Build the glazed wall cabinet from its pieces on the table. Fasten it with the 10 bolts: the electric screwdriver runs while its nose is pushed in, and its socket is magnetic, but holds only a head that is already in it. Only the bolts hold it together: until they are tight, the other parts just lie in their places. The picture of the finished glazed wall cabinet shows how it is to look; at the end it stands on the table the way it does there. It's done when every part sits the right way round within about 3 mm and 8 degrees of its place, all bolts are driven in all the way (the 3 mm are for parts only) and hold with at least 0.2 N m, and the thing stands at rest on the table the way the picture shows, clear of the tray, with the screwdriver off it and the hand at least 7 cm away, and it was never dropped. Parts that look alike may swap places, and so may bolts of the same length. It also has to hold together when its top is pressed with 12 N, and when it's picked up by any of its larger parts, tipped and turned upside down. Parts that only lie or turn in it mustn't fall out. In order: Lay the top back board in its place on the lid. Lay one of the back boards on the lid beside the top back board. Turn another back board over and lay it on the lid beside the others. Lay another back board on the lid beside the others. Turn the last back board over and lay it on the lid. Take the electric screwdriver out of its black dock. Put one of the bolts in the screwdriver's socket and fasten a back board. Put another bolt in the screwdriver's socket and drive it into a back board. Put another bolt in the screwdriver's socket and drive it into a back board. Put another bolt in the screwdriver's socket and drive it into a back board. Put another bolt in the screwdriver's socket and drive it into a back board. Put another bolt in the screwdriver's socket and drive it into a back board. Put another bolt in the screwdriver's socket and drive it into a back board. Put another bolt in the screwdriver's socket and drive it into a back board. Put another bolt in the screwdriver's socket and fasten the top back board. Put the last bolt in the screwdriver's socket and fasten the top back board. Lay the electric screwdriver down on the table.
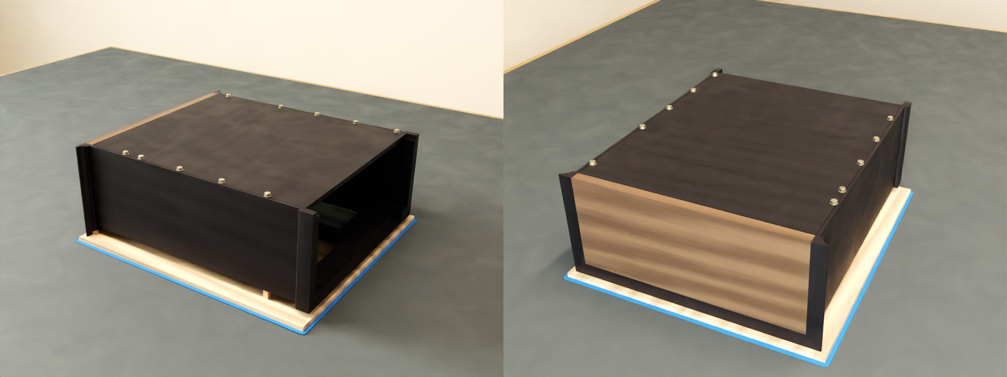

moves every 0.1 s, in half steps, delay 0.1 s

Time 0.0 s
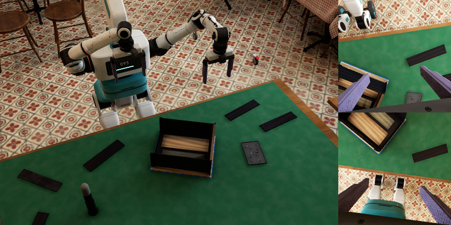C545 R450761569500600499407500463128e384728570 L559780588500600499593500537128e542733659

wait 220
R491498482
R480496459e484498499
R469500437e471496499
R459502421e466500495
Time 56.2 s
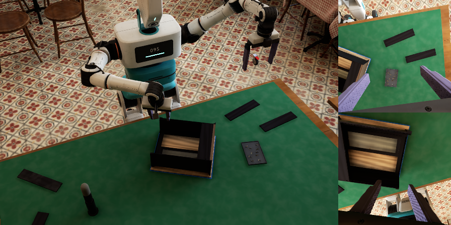C545 R486789530505594533401499515067e413727536 L602745573500600500593500536128e585699643

B442500504
L500500500 B447499503
R499500497 L499500497 B456499503
R497502495 B467500502
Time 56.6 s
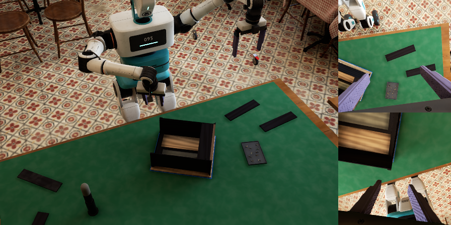C545 R478788555504594533401499513067e405727560 L593745600500600499593501538128e575699669

L500502494 B480500501
R501502498500502500500 L500502494500502500500
R495502496 L498502489 B502500493
R485502495500504500500 L493502477500504500500 B506500482
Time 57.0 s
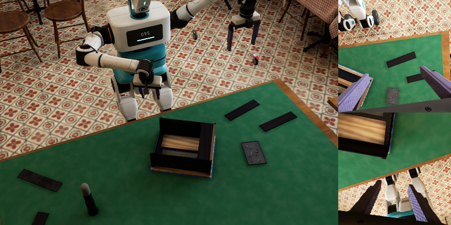C545 R474788565504594533401500514067e401727569 L589745609500600499593500538128e571699679

R472502495500508500500 L482500464500508500500 B508500470
R462500493500510500500 L472498457500510500500 B511500459
R460500495502508501500 L471500456500510500500 B514500449
R463500496502508501500 L472502459500508500500 B516499440
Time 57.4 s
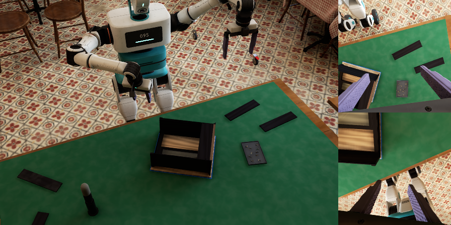C545 R460788559509595531404500527067e387727571 L580745587499600499597501524128e570699659

R466500499500508500500 L472500465500508500500 B518499434
R470500502500508500500 L474498472501506498500 B520498429
R480500504 L479500480501504498500 B521498426
R486500504500504500500 L484500486500504500500 B521499425
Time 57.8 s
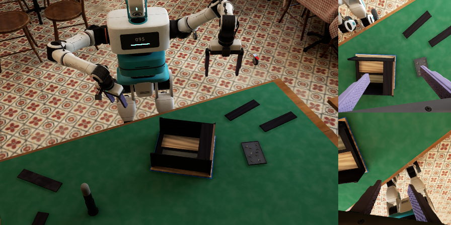C545 R431788553517594528414500551067e362728581 L555745549500600500600500499128e560698621

R492500504 L492500493e500506494 B521499426
L500500500 B520498428
R503500497502498501500 L506500502 B518498433
R510500495502496501500 L512498508498498499500 B517499440
